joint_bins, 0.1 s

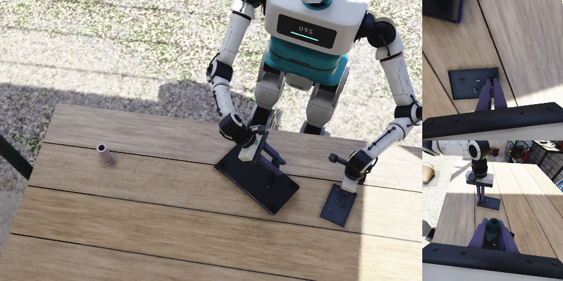R joints 57 4 -35 68 72 -86 -50, 556 79 207, -1 72 -69, 100 1 0, 31. L joints 34 41 -32 92 51 -102 117, 471 321 31, 0 0 -100, -100 -2 0, 7. Torso joints 367. Base. Camera 1207 166 1661, -40 -22 -89, -41 91 -4

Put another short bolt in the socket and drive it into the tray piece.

128 128 128 128 128 128 128 41 128 128 128 128 128 128 128 18 128 128 128 128
